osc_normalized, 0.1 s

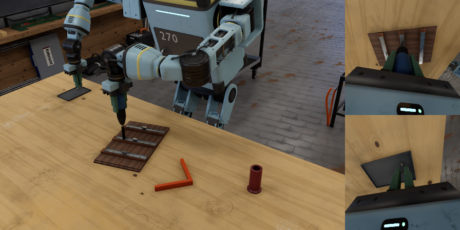R 236 -570 37, 0 0 -100, -100 3 0, 10. L 442 -25 166, 0 -1 -100, -100 0 0, 35. Base. Camera 1262 930 836, -66 -56 -50, -63 78 -3

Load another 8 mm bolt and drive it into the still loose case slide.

[0.000, 0.000, 0.000, 0.000, 0.000, 0.000, 0.87, 0.000, 0.000, 0.000, 0.000, 0.000, 0.000, 0.99, 0.000, 0.000, 0.000]
